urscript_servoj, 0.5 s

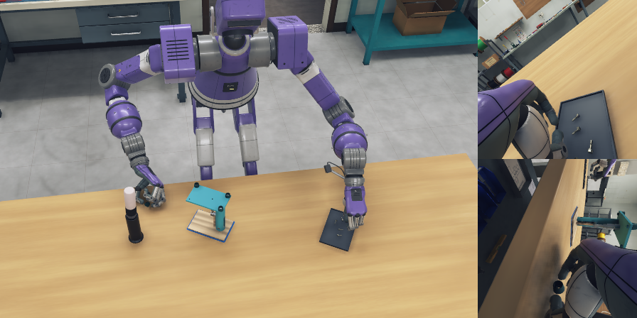R joints -15 44 14 123 46 -15 -71, 399 -341 5, 73 -37 -57, 46 89 2, 15, tips 17 26 106, 18 68 108, 7 44 74, -10 40 66. L joints 48 38 -11 96 35 -59 8, 590 304 27, 16 -2 -99, -98 11 -16, 2, tips 18 -34 106, 19 -59 108, 7 -44 74, -10 -40 66. Torso joints 378. Base. Camera 1502 -246 1362, -68 13 -72, 17 99 3
servoj([-0.2567, 0.7716, 0.2400, 2.1491, 0.8041, -0.2635, -1.2450]) # right
rq_move(215) # right
set_thumb([0.017, 0.026, 0.106]) # right
set_index([0.018, 0.068, 0.108]) # right
set_middle([0.007, 0.044, 0.074]) # right
set_ring([-0.010, 0.040, 0.066]) # right
servoj([0.8300, 0.6636, -0.1998, 1.6772, 0.6149, -1.0255, 0.1400]) # left
rq_move(249) # left
set_thumb([0.018, -0.034, 0.106]) # left
set_index([0.019, -0.059, 0.108]) # left
set_middle([0.007, -0.044, 0.074]) # left
set_ring([-0.010, -0.040, 0.066]) # left
set_torso([0.378])
set_base([0.000, 0.000, 0.0000])

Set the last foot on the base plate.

servoj([-0.2544, 0.7731, 0.2334, 2.1425, 0.8037, -0.2576, -1.2467]) # right
rq_move(235) # right
set_thumb([0.018, 0.031, 0.106]) # right
set_index([0.018, 0.063, 0.108]) # right
set_ring([-0.010, 0.040, 0.065]) # right
servoj([0.8298, 0.6642, -0.1995, 1.6764, 0.6180, -1.0239, 0.1376]) # left
rq_move(248) # left
set_thumb([0.017, -0.035, 0.107]) # left
set_index([0.018, -0.060, 0.108]) # left
